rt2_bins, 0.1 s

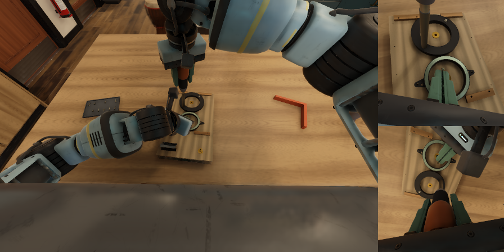R 545 25 185, 9 3 -100, -39 92 -1, 36. L 483 18 49, 57 -32 -75, -49 -87 0, 2. Base. Camera 200 1 473, 51 1 -86, 1 -100 0

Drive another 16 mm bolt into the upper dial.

0 129 127 129 129 128 144 254 128 128 128 128 128 128 255 128 128 128
